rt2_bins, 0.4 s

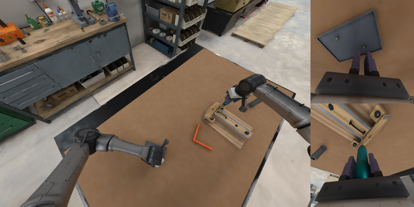R 574 -468 221, 13 -11 -99, 0 99 -11, 34. L 261 2 43, 0 0 -100, -78 -63 0, 14. Base. Head 0 60. Camera 227 0 767, 50 0 -87, 0 -100 0

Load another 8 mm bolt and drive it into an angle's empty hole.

0 111 146 123 101 102 130 255 128 128 128 128 128 128 216 128 128 128 128 128
